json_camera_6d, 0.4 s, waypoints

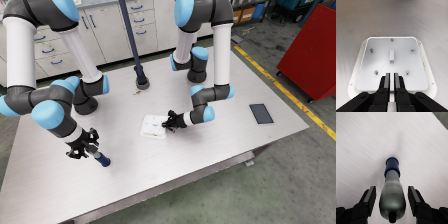R -346 164 679, 4 58 81, -51 71 -48, 52. L -15 75 919, -79 24 56, 16 -81 57, 6. Camera 829, -4 -58 -81
{"right": {"position": [-0.346, 0.164, 0.679], "rotation": [0.857, 0.398, -0.327, -0.514, 0.711, -0.480], "gripper": 0.052}, "left": {"position": [-0.015, 0.075, 0.919], "rotation": [-0.586, -0.545, -0.600, 0.165, -0.805, 0.570], "gripper": 0.006}}

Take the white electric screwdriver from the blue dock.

{"right": {"position": [-0.345, 0.167, 0.683], "rotation": [0.857, 0.398, -0.327, -0.514, 0.711, -0.480], "gripper": 0.020}, "left": {"position": [-0.015, 0.077, 0.923], "rotation": [-0.595, -0.542, -0.594, 0.165, -0.805, 0.570], "gripper": 0.008}}
